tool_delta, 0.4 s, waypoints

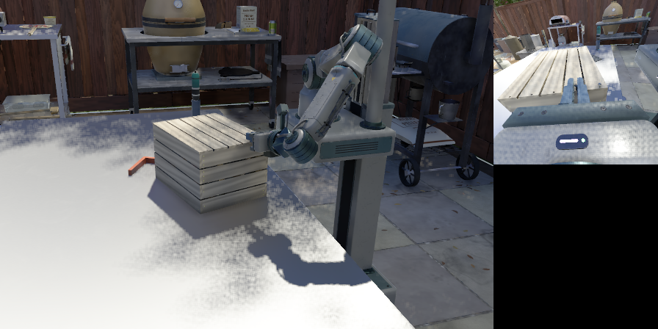R 25 454 1344, -53 17 83, 84 2 54, 6. Base. Camera 662, 1 37 93, 100 -2 0

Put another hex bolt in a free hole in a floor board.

R497501501495499501494 B500500500
